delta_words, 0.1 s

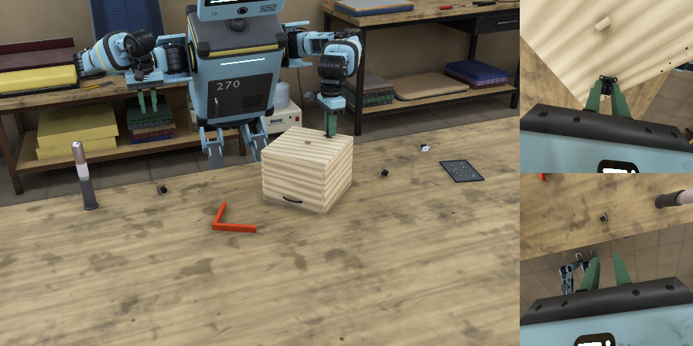R -381 578 1548, 0 100 0, -96 0 -29, 24. L 195 667 1516, 0 100 0, -29 0 96, 18. Base. Camera 1622, -2 47 88, 100 5 0

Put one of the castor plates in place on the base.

L close 18 B500500500
